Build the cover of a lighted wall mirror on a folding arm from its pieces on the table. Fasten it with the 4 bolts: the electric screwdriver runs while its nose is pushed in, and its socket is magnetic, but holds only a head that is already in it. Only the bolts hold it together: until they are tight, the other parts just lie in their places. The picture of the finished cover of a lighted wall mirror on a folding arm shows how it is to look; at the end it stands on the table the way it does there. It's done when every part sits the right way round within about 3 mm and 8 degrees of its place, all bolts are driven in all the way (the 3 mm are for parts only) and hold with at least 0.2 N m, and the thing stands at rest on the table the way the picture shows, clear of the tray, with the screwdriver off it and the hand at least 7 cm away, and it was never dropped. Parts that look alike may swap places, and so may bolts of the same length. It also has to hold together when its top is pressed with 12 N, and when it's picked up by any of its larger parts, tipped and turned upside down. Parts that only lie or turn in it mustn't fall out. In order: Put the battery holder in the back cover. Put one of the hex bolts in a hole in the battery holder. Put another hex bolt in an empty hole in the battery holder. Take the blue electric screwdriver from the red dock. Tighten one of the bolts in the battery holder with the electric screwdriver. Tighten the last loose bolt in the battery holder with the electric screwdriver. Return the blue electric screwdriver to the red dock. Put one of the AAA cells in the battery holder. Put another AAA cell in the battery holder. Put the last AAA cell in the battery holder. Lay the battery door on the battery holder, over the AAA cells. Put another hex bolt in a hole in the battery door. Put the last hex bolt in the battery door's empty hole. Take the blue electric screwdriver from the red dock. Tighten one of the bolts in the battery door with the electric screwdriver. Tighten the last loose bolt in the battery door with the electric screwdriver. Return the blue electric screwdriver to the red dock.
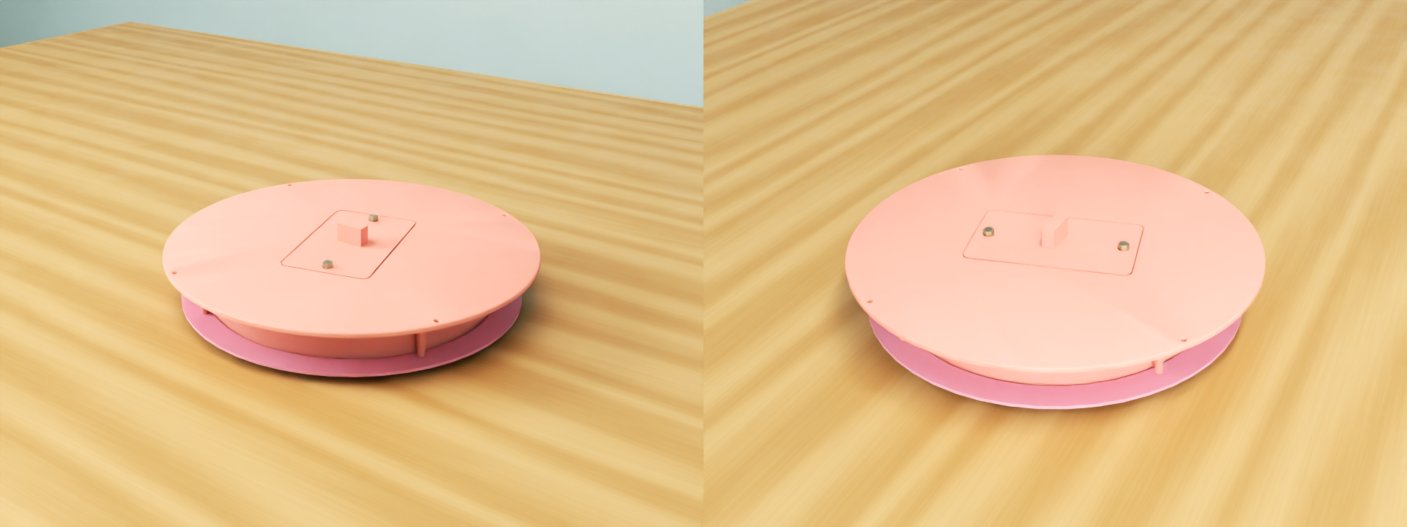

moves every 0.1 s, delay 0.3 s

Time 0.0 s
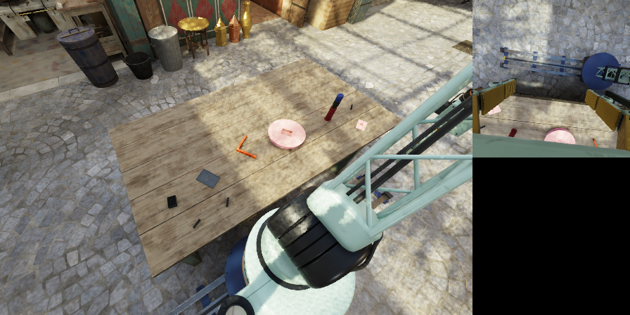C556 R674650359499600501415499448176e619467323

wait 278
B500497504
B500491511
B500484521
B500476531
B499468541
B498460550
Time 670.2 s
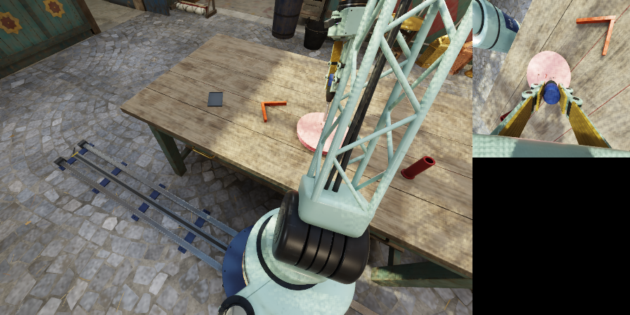C556 R596613416503592462496539592037e565462357

R508500466504500501500
R506502474502500500500
R505502482501500499500
R503501491
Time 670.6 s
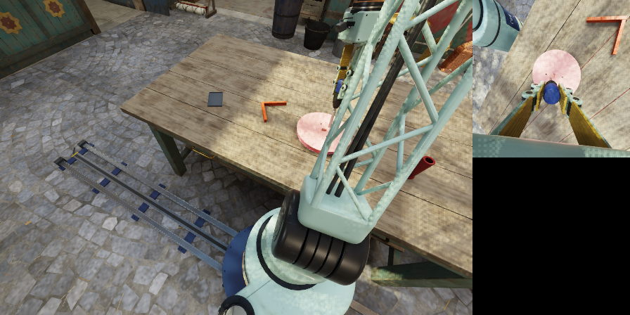C556 R599612401502596471496529595037e566453341

R501499497499500500500
hold
hold
hold
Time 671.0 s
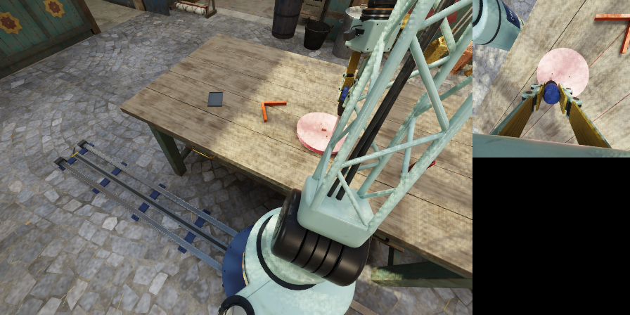C556 R601613394503596473496527596037e566451337

hold
hold
hold
hold
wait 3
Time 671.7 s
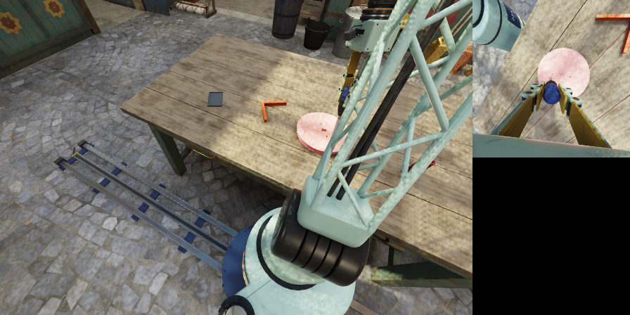C556 R601613394503596472496528596037e566452337

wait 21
R497500500
R493502501
R489504502
R488506503
R491505503
R496505502
R499503500501500501500
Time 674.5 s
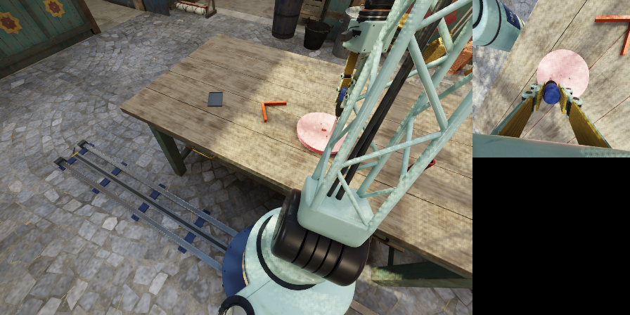C556 R597615395503596472496528596037e564452339

hold
R500500499
R500500498
hold
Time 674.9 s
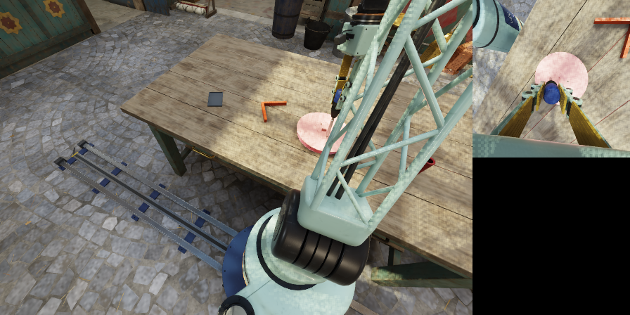C556 R596617395502596472496528596037e564452340

R500499498
R500499498
R500499496501500500500
R500498492505500500500
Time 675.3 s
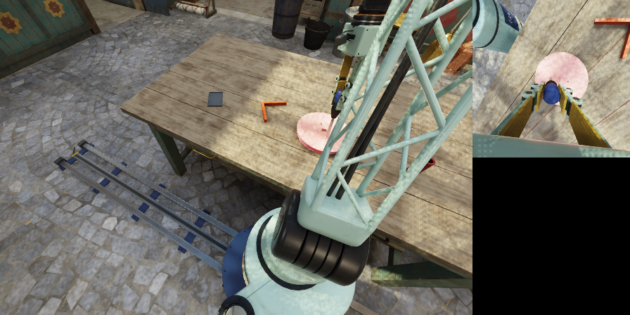C556 R596617395502596473496527596037e564452339

R500497487508500500500
R501496484511500500500
R501496483511500500500
R501497483511500500500
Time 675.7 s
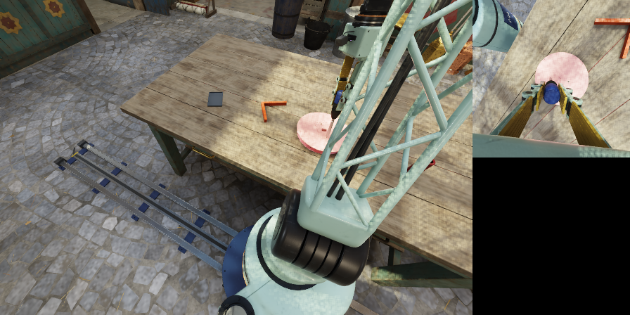C556 R596616392502598478496522597037e563449332

R500498485509500500500
R500498488506500500500
R500499494502500500500
R500499498
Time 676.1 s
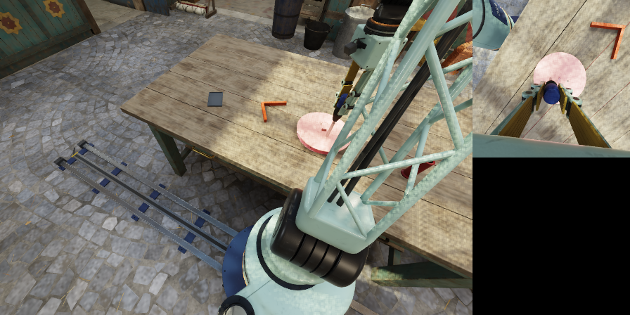C556 R596615385502600499495501600037e560442316

R500499499499500501500
hold
hold
hold
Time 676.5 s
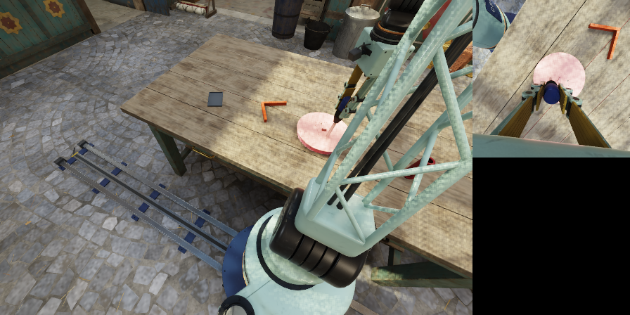C556 R596615383502600502495499600037e560441313

hold
hold
hold
hold
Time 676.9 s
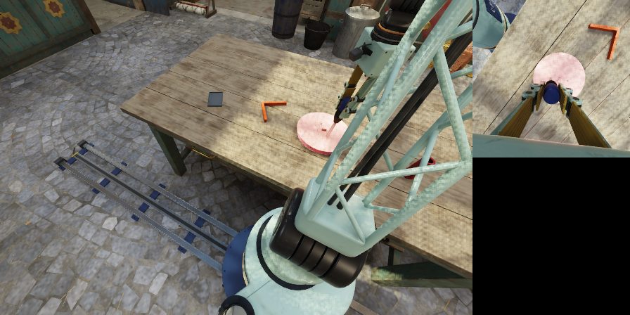C556 R596615383502600502495498600037e560441313

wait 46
R499500500
R500501500
R500502500
R500504500
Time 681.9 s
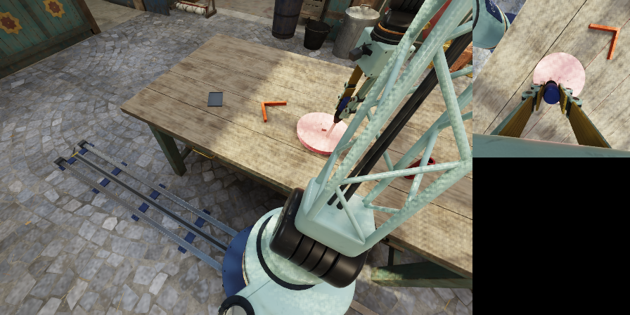C556 R596615383502600502495498600037e560441313

R500505500
R500506499
R500505499
hold
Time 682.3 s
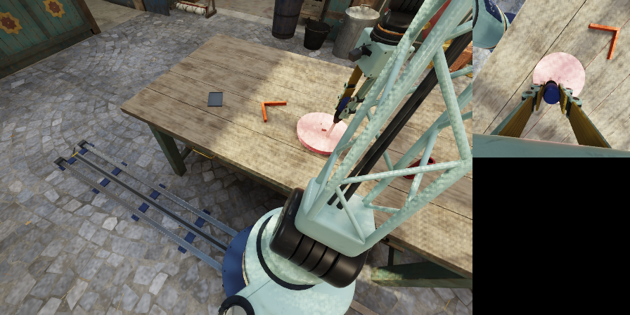C556 R596616383502600501495499600037e560442314

R499505500
hold
hold
hold
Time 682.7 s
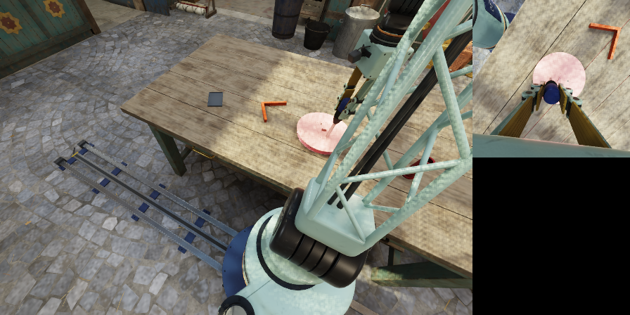C556 R596617383501600502495498600037e560442314

R500505499
hold
hold
hold
